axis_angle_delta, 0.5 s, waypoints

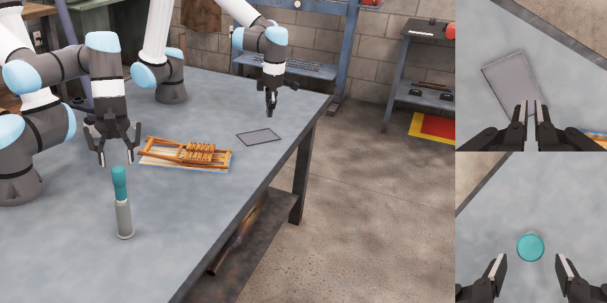R 450 -398 230, 24 -26 -94, -76 -65 -1, 56. L 601 256 131, -1 0 -100, 48 -88 0, 8. Camera 1077 -1069 772, -38 78 -51, 89 45 3

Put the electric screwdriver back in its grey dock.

right position: -1.1 0.9 6.0; rotation: 0.27 0.96 -0.12 0.2
left position: 0.0 0.0 0.0; rotation: -0.24 0.44 0.86 0.1; gripper: 0.9
